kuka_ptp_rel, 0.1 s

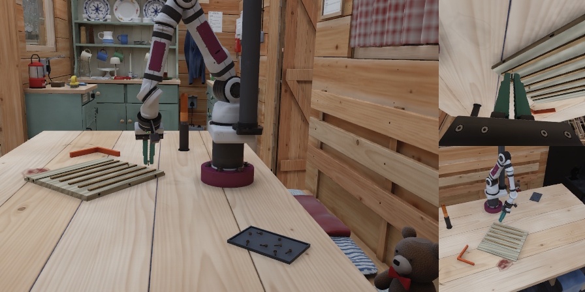R joints -22 26 140 -63 39 144, 249 -14 824, 5 -46 -89, 99 13 -1, 6. Camera 188 1221 1149, -13 -97 -22, -99 12 2

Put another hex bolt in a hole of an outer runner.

PTP_REL {A1 0.37, A2 1.30, A3 -0.34, A4 -1.32, A5 -0.24, A6 1.32}
GRIP(0.2)
